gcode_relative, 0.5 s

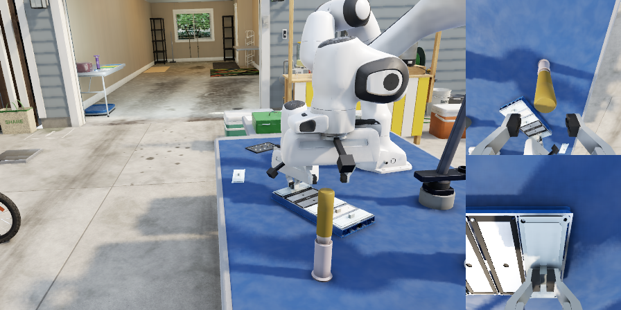R 446 -111 804, -1 0 -100, 49 -87 -1, 7. L 470 328 1012, 0 0 -100, 100 0 0, 56. Camera 710 1047 1322, -5 -94 -33, -100 6 -3

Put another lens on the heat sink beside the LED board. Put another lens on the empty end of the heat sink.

T1 G91 G1 X0.1 Y0.0 Z-3.5 A0.0 B0.0 C0.0 S21.6
